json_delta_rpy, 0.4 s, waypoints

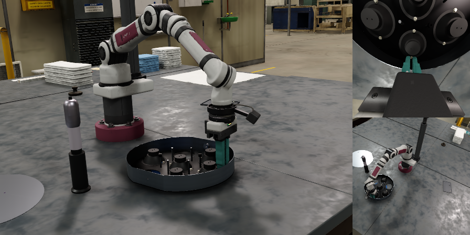R 527 -43 25, 0 0 -100, -21 98 0, 6. Camera 1169 -741 435, -73 63 -27, 66 75 -5

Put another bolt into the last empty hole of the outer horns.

{"arm": {"position": {"x": 0.2, "y": 0.2, "z": -0.1}, "rotation": {"roll": 0.0, "pitch": 0.2, "yaw": 0.3}, "grip": 0.13}}
